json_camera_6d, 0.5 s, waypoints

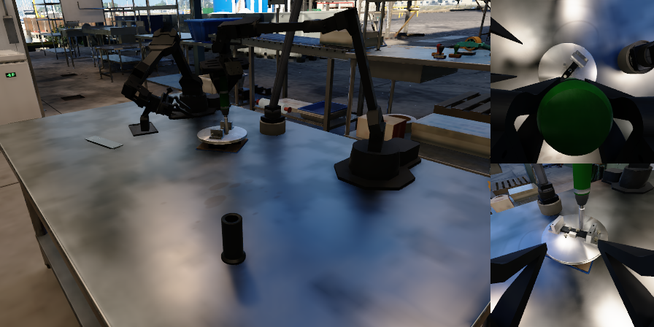R -191 -168 1196, 88 34 32, 17 40 -90, 64. L -72 -239 1166, -7 73 68, 94 -18 29, 30. Camera 438, -3 -92 -40
{"right": {"position": [-0.191, -0.168, 1.196], "rotation": [0.438, -0.848, -0.298, 0.172, 0.405, -0.898], "gripper": 0.064}, "left": {"position": [-0.072, -0.239, 1.166], "rotation": [-0.334, -0.662, 0.670, 0.940, -0.180, 0.291], "gripper": 0.030}}

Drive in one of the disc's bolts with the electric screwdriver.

{"right": {"position": [-0.191, -0.168, 1.196], "rotation": [0.445, -0.848, -0.287, 0.171, 0.395, -0.902], "gripper": 0.064}, "left": {"position": [-0.072, -0.238, 1.167], "rotation": [-0.332, -0.664, 0.670, 0.940, -0.176, 0.291], "gripper": 0.020}}
